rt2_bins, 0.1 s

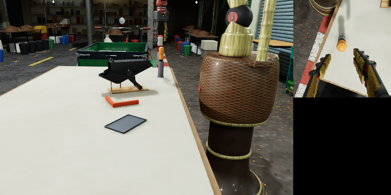R 415 -413 266, 0 0 -100, 88 47 0, 62. Base. Camera 456 1288 400, 3 -95 -31, -100 -3 1

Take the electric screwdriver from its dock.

0 128 128 127 128 127 126 134 128 128 128
